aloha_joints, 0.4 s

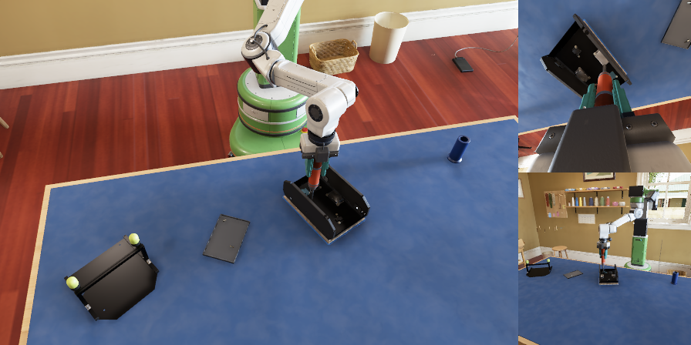R joints 44 66 -74 82 62 -100 38, 938 -122 944, 3 -1 -100, -10 -100 1, 30. Torso joints 460. Base. Camera 1664 -425 1819, -65 13 -75, 19 98 0
[0.762, 1.151, -1.287, 1.432, 1.081, -1.748, 0.655, 0.32, 0.460, 0.000, 0.000, 0.000]

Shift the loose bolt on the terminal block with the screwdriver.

[0.657, 1.181, -1.248, 1.379, 1.075, -1.732, 0.697, 0.00, 0.460, 0.000, 0.000, 0.000]
